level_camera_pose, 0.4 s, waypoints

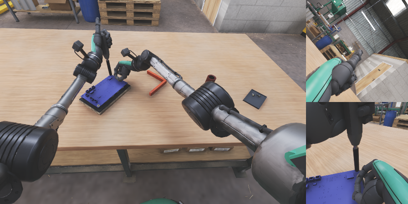R -163 475 545, -54 79 -29, -47 0 88, 0, tips 17 42 106, 20 51 107, 7 45 63, -10 43 56, -22 42 51. L -149 281 614, 78 -16 61, 63 17 -76, 0, tips 66 -95 79, 22 -42 77, 5 -37 73, -11 -35 71, -29 -44 74. Base. Head -18 42. Camera 517, 3 76 65, 100 -4 0
R459619386446579471453500588000t500500500i500500500m500500500r500500500l500500500 L463570403578484561563517424000t500500500i500500500m500500500r500500500l500500500 B500500500 E500500

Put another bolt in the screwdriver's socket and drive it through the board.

Rt503514490i502488492m500499501 L463572403578484561563517424000t498500500i500500497m500498496r500498497l500500499
